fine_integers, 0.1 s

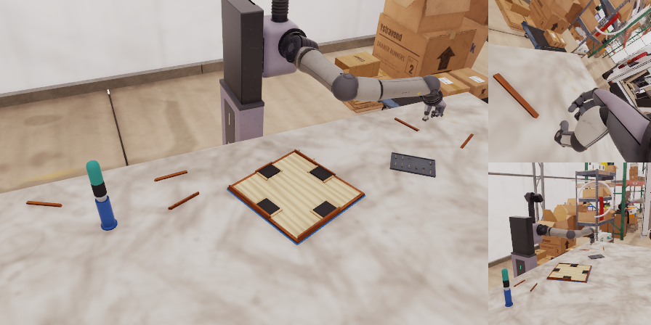R 470 -462 67, 0 1 -100, 96 26 0, 11, tips 14 23 90, 15 56 91, 5 37 62, -8 34 55. Base. Camera -647 -1492 914, 27 74 -61, 94 -35 0
47047,-46190,6688,-19012,-24913,-91,1060,1429,2297,9020,1470,5561,9125,537,3673,6207,-812,3361,5505,0,0,0

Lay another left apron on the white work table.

47252,-46138,3196,-19017,-24939,-85,1084,1450,2317,9036,1469,5568,9130,534,3610,6209,-815,3339,5512,15,4,0
